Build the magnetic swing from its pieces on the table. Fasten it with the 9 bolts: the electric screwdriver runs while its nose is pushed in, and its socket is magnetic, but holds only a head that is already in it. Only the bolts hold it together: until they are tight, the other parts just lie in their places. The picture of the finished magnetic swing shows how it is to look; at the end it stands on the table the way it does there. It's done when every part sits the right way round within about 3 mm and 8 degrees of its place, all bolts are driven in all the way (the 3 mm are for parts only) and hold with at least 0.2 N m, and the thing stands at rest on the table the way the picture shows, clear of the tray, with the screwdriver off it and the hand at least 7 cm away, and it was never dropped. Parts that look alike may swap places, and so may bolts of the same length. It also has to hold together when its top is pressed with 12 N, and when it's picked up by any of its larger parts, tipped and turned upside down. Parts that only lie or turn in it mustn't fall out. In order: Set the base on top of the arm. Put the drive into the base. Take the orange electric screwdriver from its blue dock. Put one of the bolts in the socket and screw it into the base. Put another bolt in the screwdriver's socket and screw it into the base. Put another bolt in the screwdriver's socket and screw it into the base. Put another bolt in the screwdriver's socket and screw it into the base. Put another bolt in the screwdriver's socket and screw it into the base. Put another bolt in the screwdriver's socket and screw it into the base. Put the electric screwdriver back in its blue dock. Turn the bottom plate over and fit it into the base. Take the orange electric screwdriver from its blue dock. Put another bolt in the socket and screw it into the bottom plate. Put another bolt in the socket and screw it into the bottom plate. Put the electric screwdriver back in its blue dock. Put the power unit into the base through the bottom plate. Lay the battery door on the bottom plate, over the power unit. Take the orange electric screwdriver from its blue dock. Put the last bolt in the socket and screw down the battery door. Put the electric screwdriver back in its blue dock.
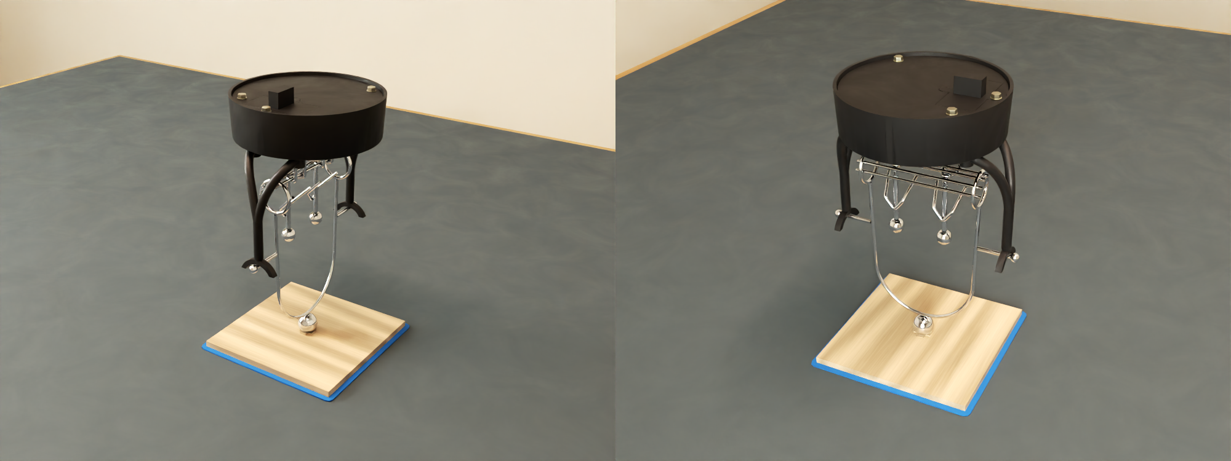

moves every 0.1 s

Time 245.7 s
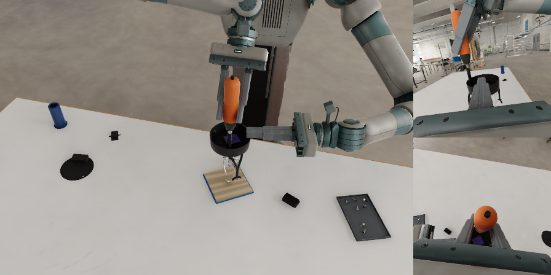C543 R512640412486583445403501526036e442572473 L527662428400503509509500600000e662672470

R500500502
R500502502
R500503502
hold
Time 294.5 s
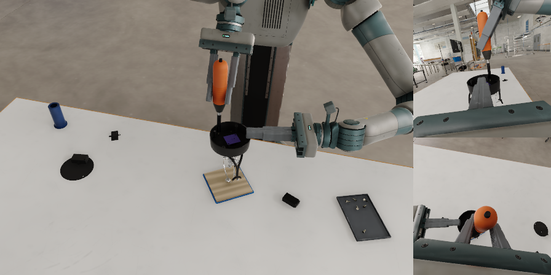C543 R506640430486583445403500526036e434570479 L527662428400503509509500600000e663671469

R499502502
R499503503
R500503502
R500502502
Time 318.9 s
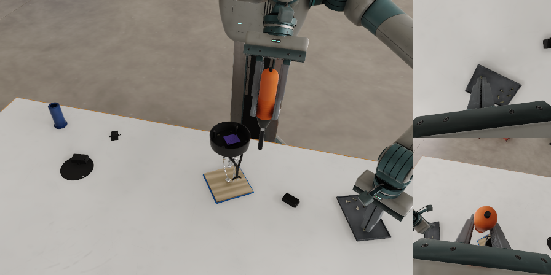C543 R531627400486583446403500526036e461566468 L608711386504600505434499575002e663633446

L468457508501510518500
L453459512500515527500
L442462515498518533500
L438463517496519537500
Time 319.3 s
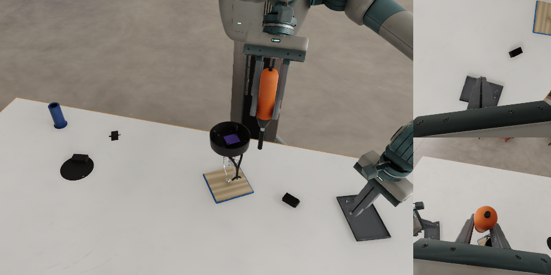C543 R531627400486583445403500525036e461566468 L594697390477597506450483585002e667630448

L437464518493519538500
L436463519491518539500e510517514
L436463519489517539500
L437462518488516539500
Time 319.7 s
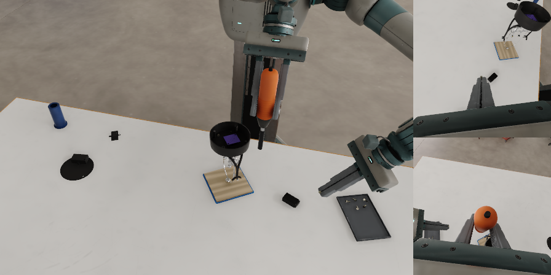C543 R531627400486583445403500526036e461566468 L572684396438578508481475595002e672635453

L438461519486514539500
L440460519484512539500
L442461518485508535500
L444464516487506530500
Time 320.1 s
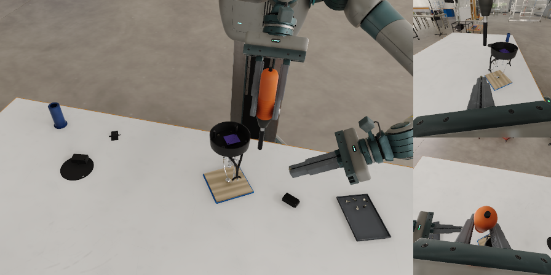C543 R531627400486583446403500526036e461566468 L551671402411545509505490599002e670648457

L452471511491503521500
L461479508494502512500
L472487505
L481491504
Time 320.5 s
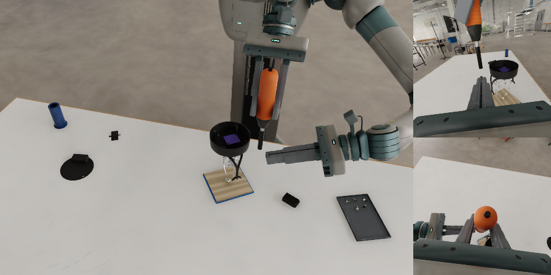C543 R530627400486583446403500526036e461566468 L536663405404528509509500600002e662656456

L488495503
L492497502
L495498502
L497498502
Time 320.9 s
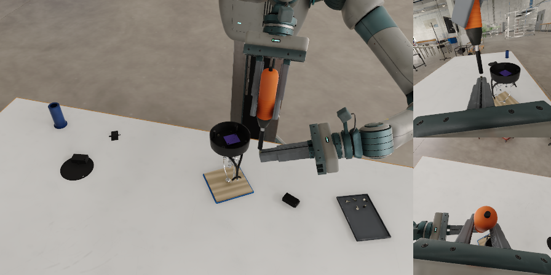C543 R531627400486583445403500526036e462566468 L533662406404527509509500600002e660656455

L498498502
hold
hold
L499499501
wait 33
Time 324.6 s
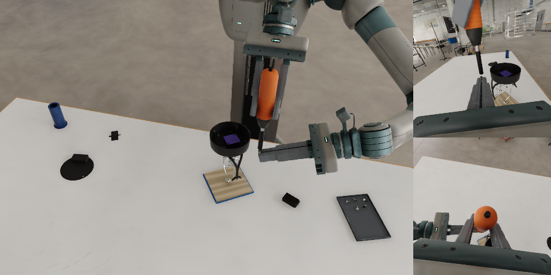C543 R531627400486583445403500526036e461566468 L533662405404527509509500600002e660656455

L499498502500500500509
L499496503
L500494503500500500509
L500494502500500500509
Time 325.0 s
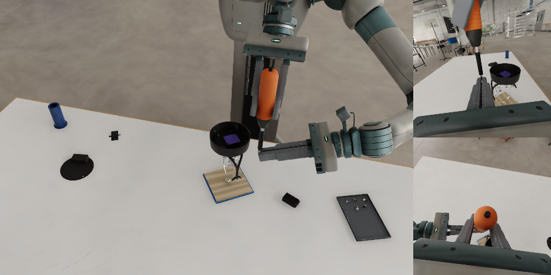C543 R531627400486583445403500526036e461566468 L533661406404527509509500600002e660655455

L500494501
L499495501500500502509
L498495501500500504500
L498496502501500508500
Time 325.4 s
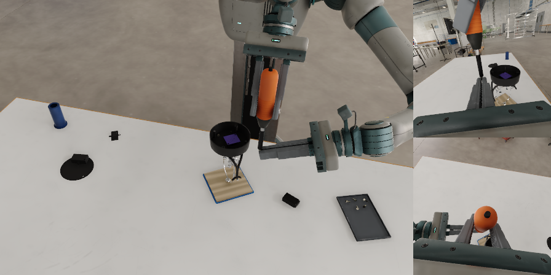C543 R531627400486583445403500526036e461566468 L533660406404525509509499600002e660656455

L498495502501500511500
L498496502501500513509
L497496501501500514509
L497496501501499514500
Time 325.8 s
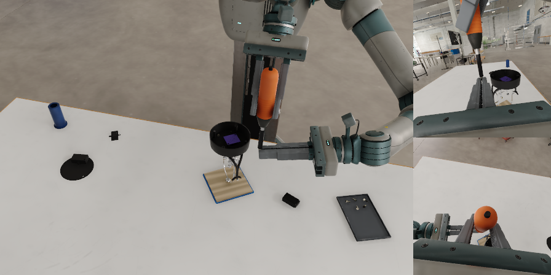C543 R531627400486583445403500526036e462566468 L532659406401511510510499600003e658664459

L497495501501499512500e489522509
L499494501500499508500
hold
L499494502
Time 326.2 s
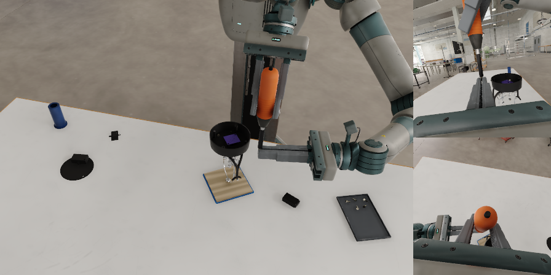C543 R531626400486582445403500525036e462566468 L532659406400501509509500600003e656669462

L499494503
hold
L500495502
R499501501
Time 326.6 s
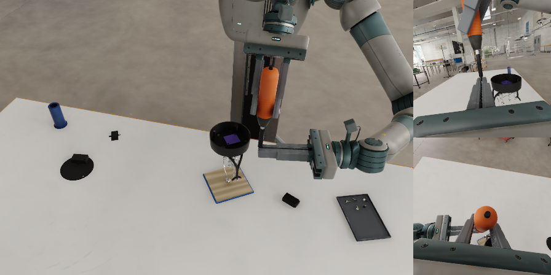C543 R531626400486583445403500525036e462566468 L532658406400501509509500600003e656669462

L500497501
hold
L499498500
L499499501
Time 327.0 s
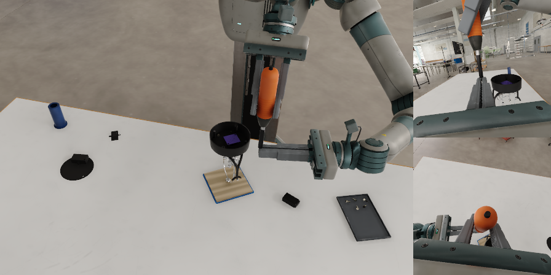C543 R531626400486583445403500525036e462566468 L532658406400501509509500600003e656669462

L499500501500500501500
L499500502
hold
L499499502
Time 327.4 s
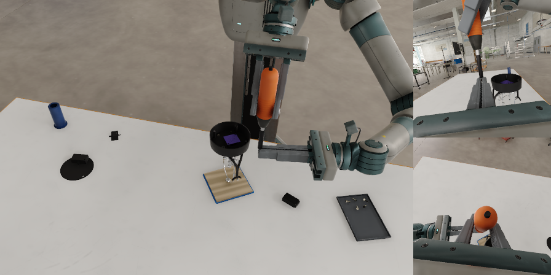C543 R531627400486583445403500526036e462566468 L532658406400500509509500600002e656670462

hold
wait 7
L499498501500500501500
hold
hold
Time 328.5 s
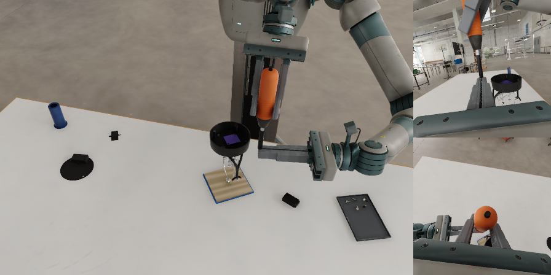C543 R530627400486583445403500526036e462566468 L532659406400500509509499600002e655670462

hold
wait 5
L500498502500500500514
L500498502500500500510
hold
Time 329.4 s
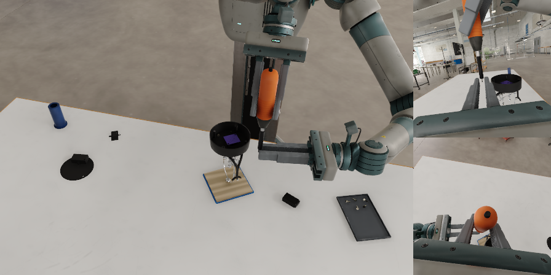C543 R531627400486583446403500525036e462566468 L532658406400500509509500600012e656670462

L499500501
L499501501
L501505501500500499500
L504509501500500497500
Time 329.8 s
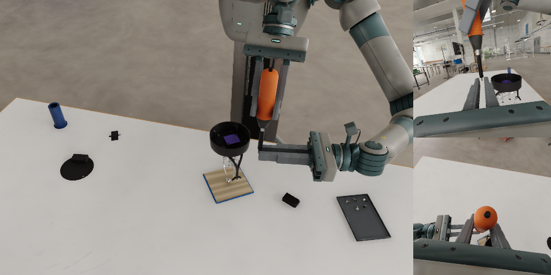C543 R530627400486583446403500526036e462566468 L532660406400500509509499600012e655670462

L506512501499500497500
L506512501499500497500
L504508501
hold
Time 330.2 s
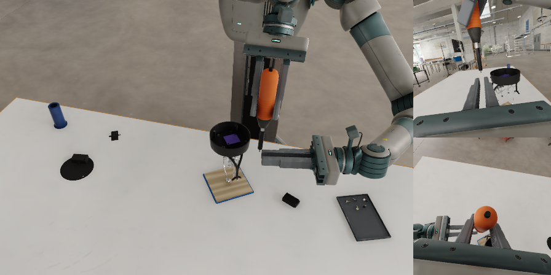C543 R531627400486583445403500526036e462566468 L535664405400503509509500600012e657670463

hold
hold
hold
hold
hold
hold
hold
hold
L499499502
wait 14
R499495503 L499498504500500500503
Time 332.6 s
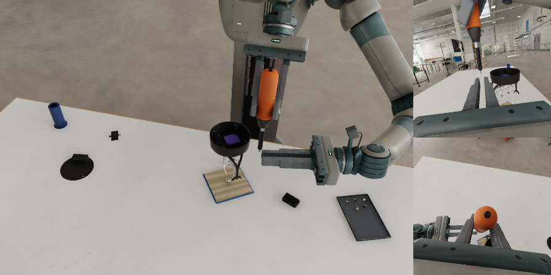C543 R531627400486583445403500526036e462566468 L534664406400503509509500600012e657670463

R497490505 L497497511
R493486513 L494496521500500500495
R484486528 L491495531
R477494539 L489495537
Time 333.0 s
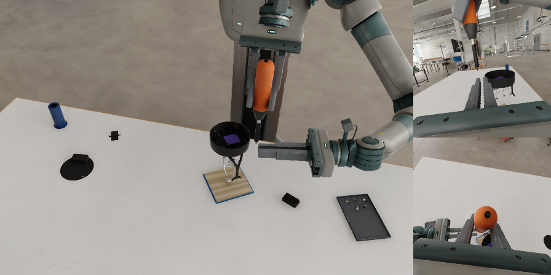C543 R527623405486582445403500525036e459564470 L533663413400503509509499600008e659670465

R474508540 L488494540
R478523533 L488494540500500500492
R487534519e487515499 L489495538
R496535509 L491497533
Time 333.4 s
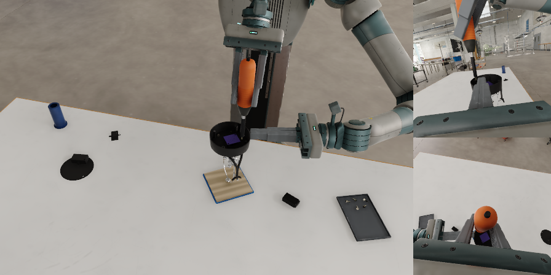C543 R521632415486582445403501526036e449566473 L528661426400504508508500600000e664670469

R500527504 L494500524
R501518503 L496502516
R500511503 L497504509
R499506503 L498503505
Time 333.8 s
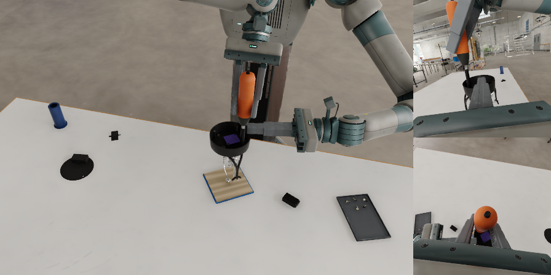C543 R521639416486583445403500526036e450570471 L527662432400503509509499600000e665671471

L499502502
L500501501
R500499502
hold
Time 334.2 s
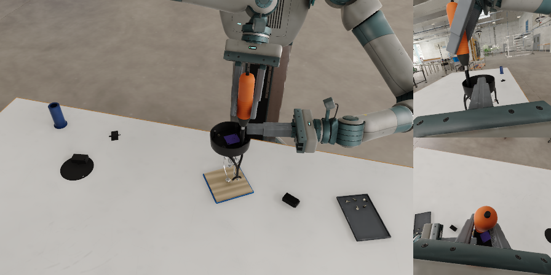C543 R521640416486583445403500526036e450570471 L527662432400503509509500600000e665672471

R500499501
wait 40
R500499502
R500501502
R501502502
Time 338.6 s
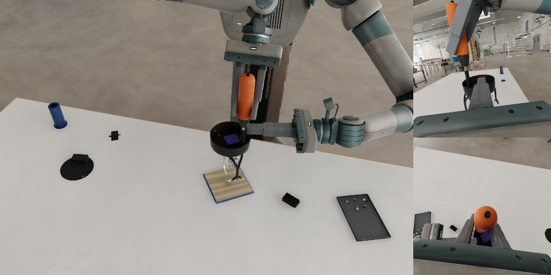C543 R521640416486583445403500526036e450571470 L527662432400503509509500600000e665672471

R500502501
R500501501
hold
R499499502
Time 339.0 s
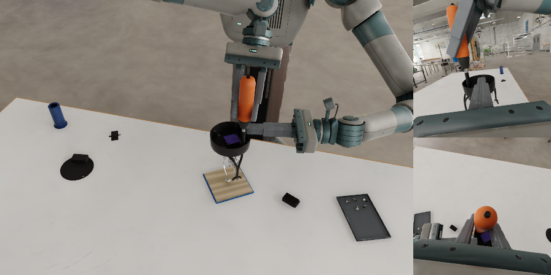C543 R522642416486583446403500526036e450572470 L527662432400503509509500600000e665672471

R499499502
hold
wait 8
R500499501
R500500501
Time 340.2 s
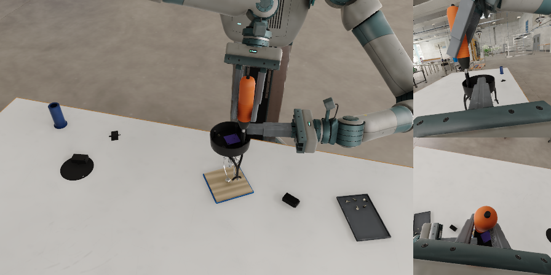C543 R522642416486583445403500526036e450572470 L527662432400503509509500600000e665672471

R500501501
R500502501
R500503502
R500504502
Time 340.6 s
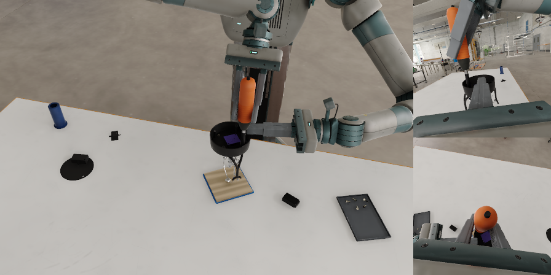C543 R522643416486583445403500526036e451572469 L527662432400503509509500600000e665672471

hold
L500501501
hold
R500502501
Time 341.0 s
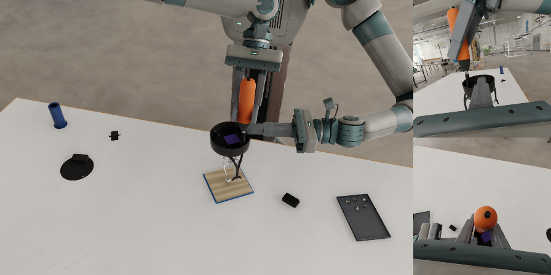C543 R522643416485582445403500526036e451573469 L527662432400503509509500600000e665672471

hold
hold
hold
hold
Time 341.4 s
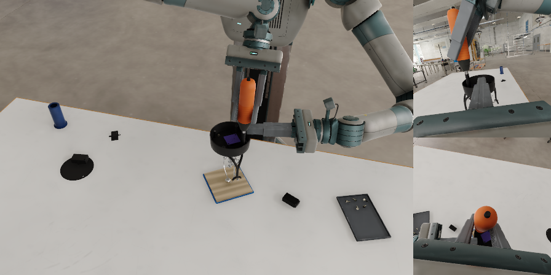C543 R522643416485582445403500526036e451573469 L527662432400503509509500600000e665672471

hold
hold
hold
hold
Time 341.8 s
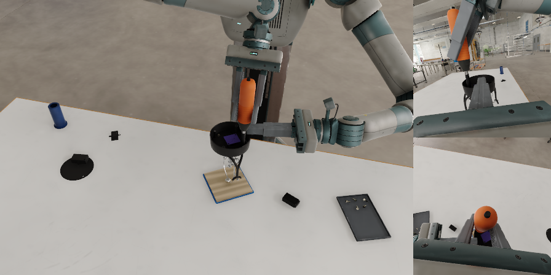C543 R522643416485582445403500526036e451573469 L527662432400503509509500600000e665672471

hold
hold
hold
hold
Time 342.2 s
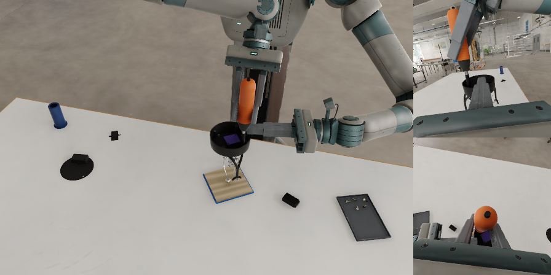C543 R522643416485583445403500526036e451573469 L527662432400503509509500600000e665672471

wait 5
R500502501
hold
hold
R499502501
